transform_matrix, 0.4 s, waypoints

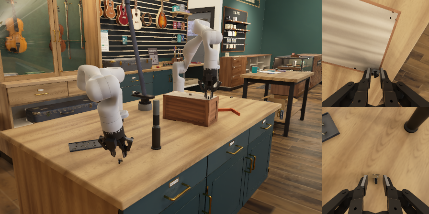R 512 -698 51, -23 37 -90, 85 53 0, 35. L 540 -47 190, 0 -1 -100, 92 39 -1, 20. Camera 1226 -1304 464, -62 75 -24, 77 64 1
right matrix: -0.478 0.847 -0.233 0.512 0.760 0.532 0.374 -0.698 0.440 0.001 -0.898 0.051; gripper: 0.035
left matrix: -0.385 0.923 -0.003 0.540 0.923 0.385 -0.007 -0.047 -0.005 -0.005 -1.000 0.190; gripper: 0.020

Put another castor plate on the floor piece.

right matrix: -0.479 0.845 -0.236 0.511 0.760 0.534 0.370 -0.694 0.439 -0.002 -0.899 0.044; gripper: 0.036
left matrix: -0.377 0.926 0.002 0.540 0.926 0.377 0.003 -0.047 0.002 0.003 -1.000 0.190
